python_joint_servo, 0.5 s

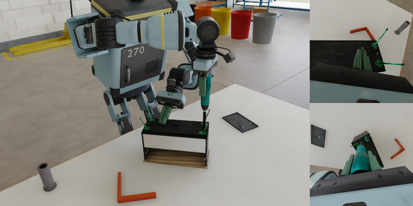R joints 122 13 -100 67 -75 89 28, 574 -77 309, -1 -1 -100, 41 -91 0, 36. L joints 56 3 -60 99 -146 58 3, 446 -174 164, 33 -74 -58, -91 -41 0, 2. Torso joints 468. Base. Camera 1143 -685 716, -72 50 -48, 60 80 -7
right.servo_j([2.124, 0.232, -1.749, 1.163, -1.313, 1.557, 0.485])
right.gripper.move(0.036)
left.servo_j([0.974, 0.060, -1.043, 1.724, -2.554, 1.017, 0.055])
left.gripper.move(0.002)
torso.move(0.468)
base.move(0.000, 0.000, 0.000)

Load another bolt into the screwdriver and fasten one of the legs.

right.servo_j([2.116, 0.230, -1.753, 1.160, -1.314, 1.557, 0.483])
right.gripper.move(0.000)
left.servo_j([0.976, 0.058, -1.043, 1.719, -2.554, 1.019, 0.054])
left.gripper.move(0.000)
